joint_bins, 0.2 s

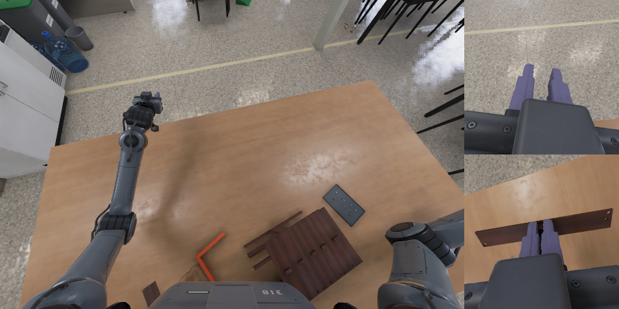R joints 23 42 54 72 17 -93 1, 313 -881 182, 17 -41 -89, -98 -18 -11, 7. L joints 21 22 -9 95 -3 -52 16, 709 342 164, 89 15 -44, 7 -98 -19, 22. Torso joints 347. Base. Head 0 68. Camera 217 0 695, 38 0 -93, 0 -100 0

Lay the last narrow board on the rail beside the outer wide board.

123 119 130 155 122 132 117 1 128 128 128 128 128 128 128 59 128 128 128 128 128 128
